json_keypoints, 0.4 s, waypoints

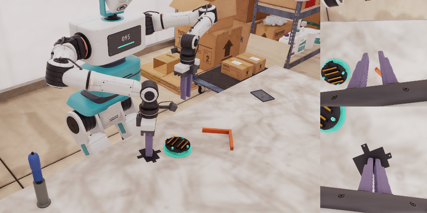R 514 -255 102, 0 -1 -100, 60 -80 1, 5. L 402 120 149, 1 0 -100, 0 100 0, 24. Base. Camera 1202 -1010 911, -55 66 -51, 76 65 1
{"right": {"points": [514.0, -253.8, 222.3, 506.6, -245.0, 102.2, 521.3, -264.7, 102.4]}, "left": {"points": [400.7, 120.4, 268.7, 401.6, 141.7, 148.6, 401.5, 97.9, 148.9]}, "base": [0.0, 0.0, 0.000]}

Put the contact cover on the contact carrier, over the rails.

{"right": {"points": [509.1, -95.2, 232.8, 498.9, -89.9, 112.7, 520.3, -100.8, 112.8]}, "left": {"points": [400.8, 120.5, 268.7, 401.5, 141.7, 148.6, 401.5, 97.9, 148.9]}}
